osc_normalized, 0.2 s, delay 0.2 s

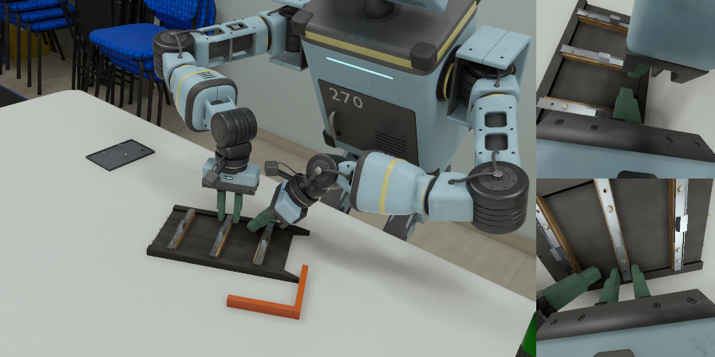R 493 -77 792, 0 0 -100, 47 -88 0, 22. L 473 -22 784, 32 -58 -75, -88 -47 -1, 0. Base. Camera 1244 571 1461, -70 -51 -50, -63 77 8

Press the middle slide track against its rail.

[0.000, 0.000, 0.000, 0.000, 0.000, 0.000, 1.00, 0.000, 0.000, 0.000, 0.000, 0.000, 0.000, 0.99, 0.000, 0.000, 0.000]
